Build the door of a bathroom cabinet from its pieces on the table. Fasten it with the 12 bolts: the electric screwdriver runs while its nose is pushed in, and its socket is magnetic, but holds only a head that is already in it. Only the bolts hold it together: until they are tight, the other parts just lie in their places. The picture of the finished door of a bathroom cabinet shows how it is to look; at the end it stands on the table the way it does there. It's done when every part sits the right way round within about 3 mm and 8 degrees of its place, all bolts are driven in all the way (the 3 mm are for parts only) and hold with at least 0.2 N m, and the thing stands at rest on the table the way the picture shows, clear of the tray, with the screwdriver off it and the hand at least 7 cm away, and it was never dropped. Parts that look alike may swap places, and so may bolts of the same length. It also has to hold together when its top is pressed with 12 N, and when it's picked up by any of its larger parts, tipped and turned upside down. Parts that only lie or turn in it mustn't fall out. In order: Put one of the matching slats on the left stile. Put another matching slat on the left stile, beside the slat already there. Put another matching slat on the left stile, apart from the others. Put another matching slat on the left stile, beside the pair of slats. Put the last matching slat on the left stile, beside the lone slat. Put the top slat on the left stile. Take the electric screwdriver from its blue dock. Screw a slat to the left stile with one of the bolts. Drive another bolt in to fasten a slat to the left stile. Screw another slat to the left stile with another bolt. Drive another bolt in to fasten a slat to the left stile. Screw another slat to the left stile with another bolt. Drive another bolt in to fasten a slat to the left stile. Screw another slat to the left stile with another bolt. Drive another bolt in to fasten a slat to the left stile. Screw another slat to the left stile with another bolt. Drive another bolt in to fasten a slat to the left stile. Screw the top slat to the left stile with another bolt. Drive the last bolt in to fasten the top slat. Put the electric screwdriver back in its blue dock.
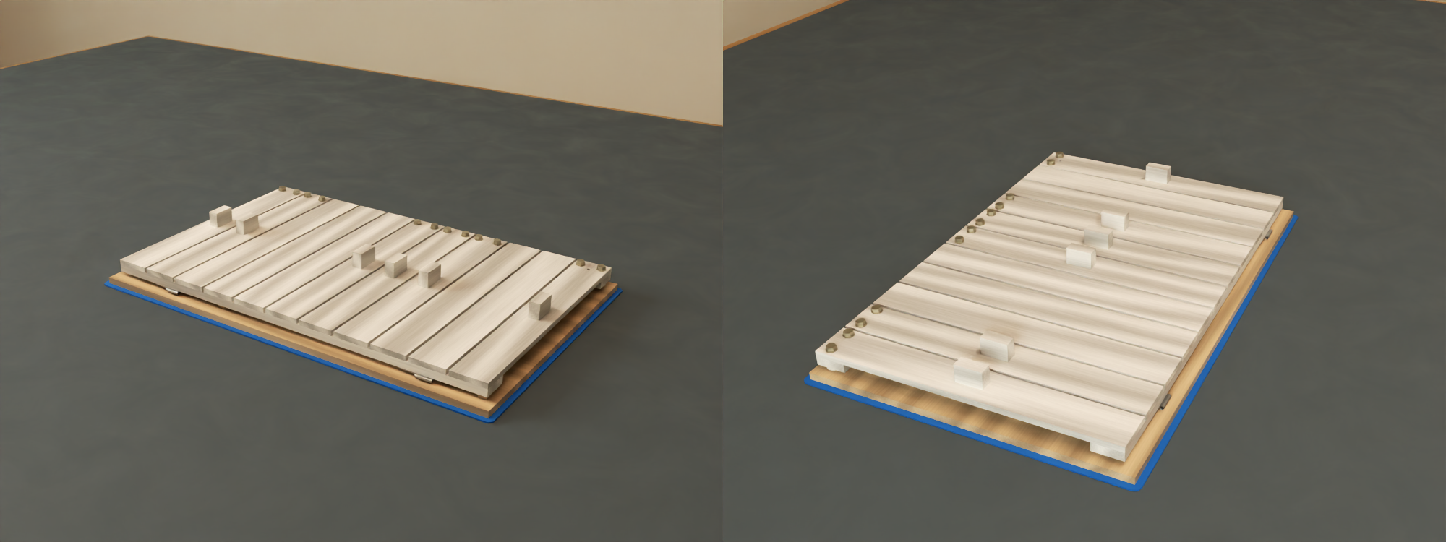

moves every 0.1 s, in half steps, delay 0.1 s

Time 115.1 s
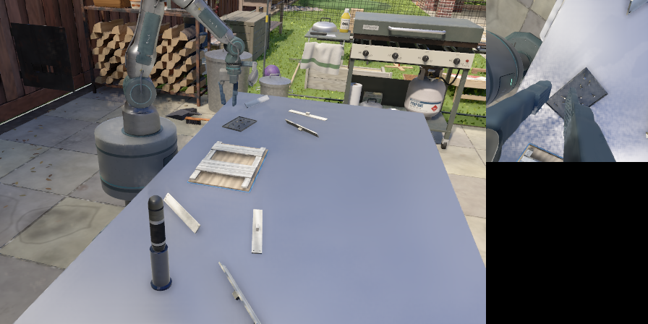C527 R495648681499600499600501501028e424526656

R553502595502524500500
R551500599504524498500
R550500603504524498500
R550502601502526500500
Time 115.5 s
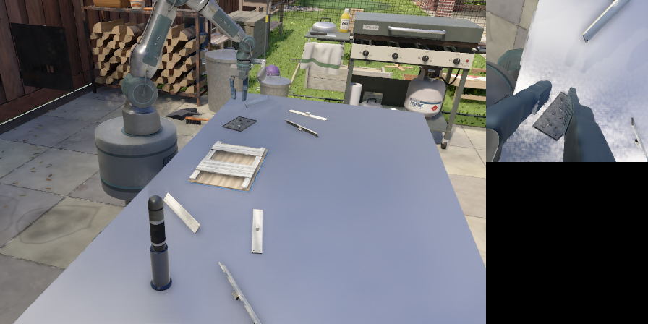C527 R506649701499600499599501484028e436531666

R553508599502526500500
R556510599501528498500
R554510596501530498500
R551514594502532499500
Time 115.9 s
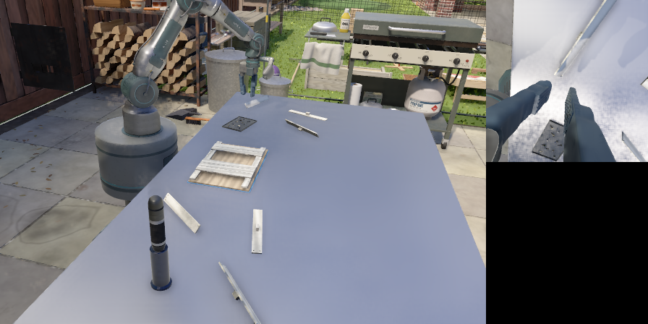C527 R517651722499600499594501466028e447540677

R546516587502532499500
R537520569502528499500
R524518546502524499500
R512518523502516499500
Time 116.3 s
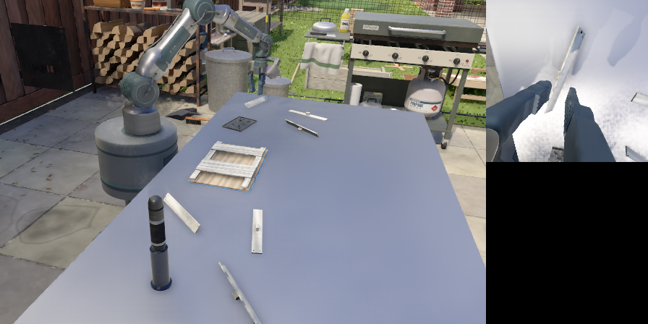C527 R526654740499600499584501446028e456551689

R506514508503508498500
R500508500
hold
R497496500
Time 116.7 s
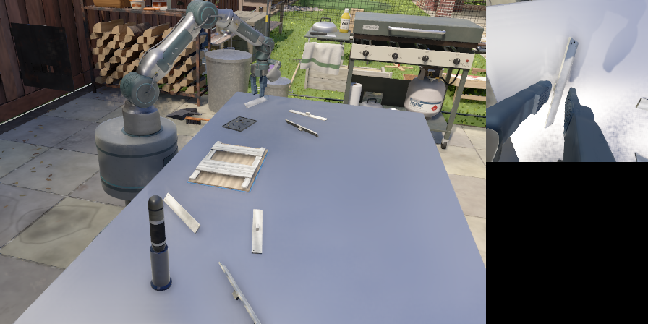C527 R528658743499600501580501440028e459554691

hold
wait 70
R496502495
R494512492497500500500
R496518491
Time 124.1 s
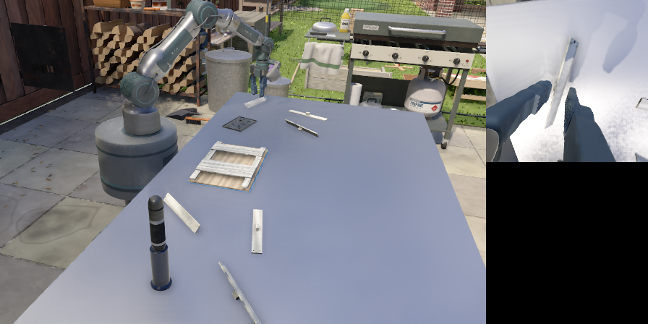C527 R528658743499600501580501440028e458554691

R496520495
R498518497
R498516497
R499514498
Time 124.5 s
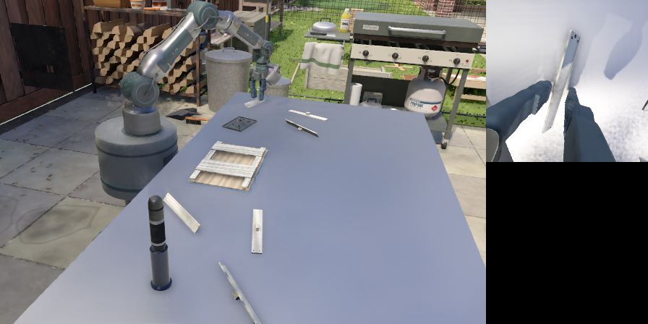C527 R528663742499600499580500440028e459555691

R499512498
R497508500
R497502500
hold
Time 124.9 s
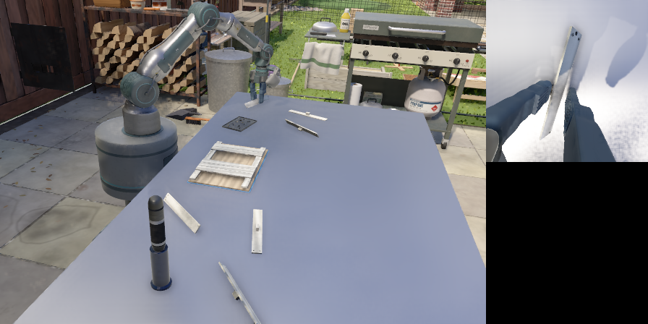C527 R528666742499600499580500440028e460557692

R499498498502500499493
hold
hold
hold
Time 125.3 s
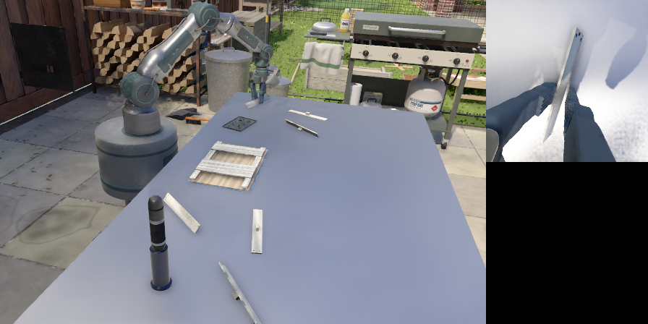C527 R528666742500600500580500440020e460556692

R497498500500500500493
hold
R496496498500500500494
hold
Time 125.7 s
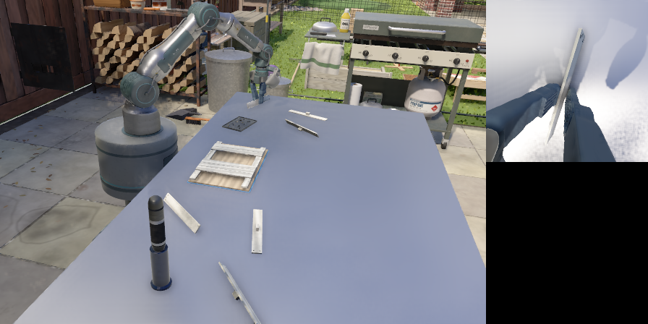C527 R528666742500600500580500440014e460557692

R499496498
R500496500500500500494
R498496501
hold
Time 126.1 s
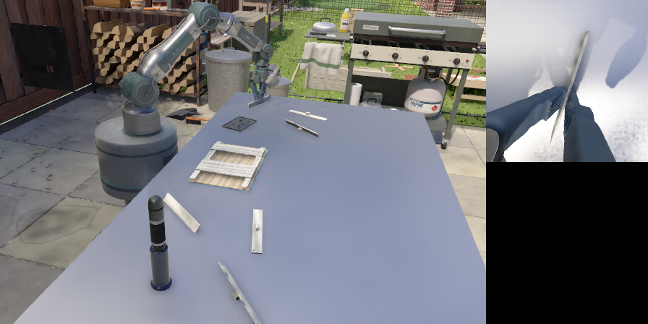C527 R528666742500600500580500440003e460556692

hold
hold
R499496498506500508500
R499496498513500518500
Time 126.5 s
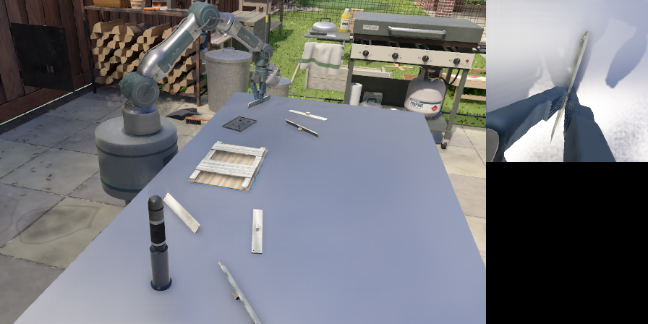C527 R528666742499600500580501440002e460556692

R500496497519502526500
R499494498522500528500
R501496497523500528500
R500496496522500526514
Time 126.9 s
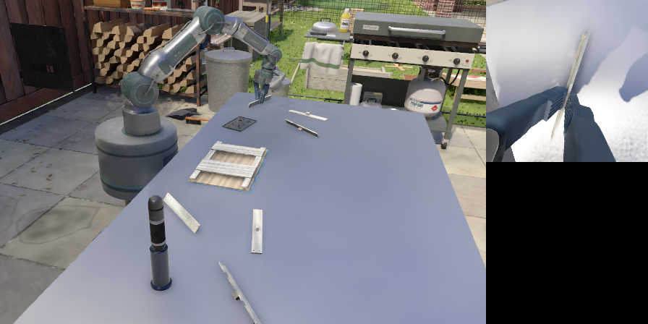C527 R528665742482597513578523441002e466560689

R498498496521500527500
R497496499520500528506
R497500499515500519500
R497500497507500508495
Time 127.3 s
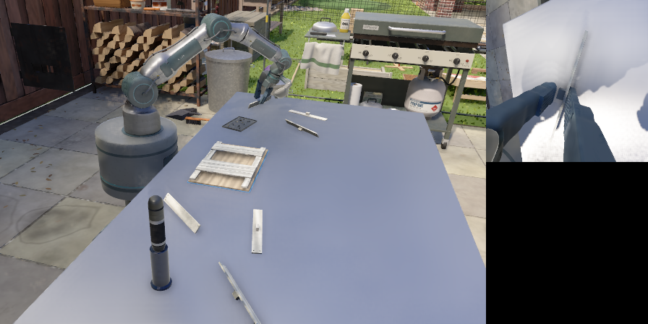C527 R528665742464589527571545446020e473567685

R497498497
R499498496500500500507
R502500495
R506498493500500500503
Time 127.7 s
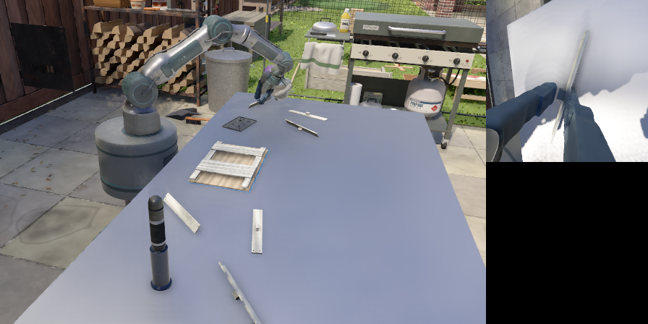C527 R528666741462588528570547447019e475568684

R507496491
R509496490
R511496489
R513498489
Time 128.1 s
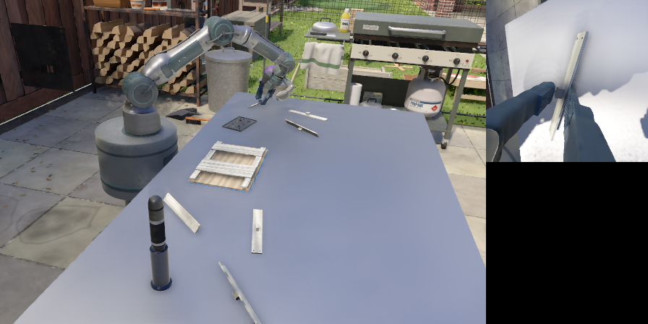C527 R530666740462588528570547447022e476569684

R512496487
R512494487
R510490488
R507486489500500500491
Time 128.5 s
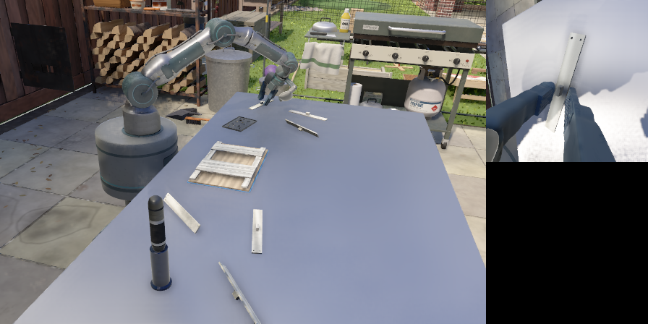C527 R533665737462588528570547447022e478571683

R502480493500498500500
R499474498499496498500
R498470501497488497500
R496468501496478495500
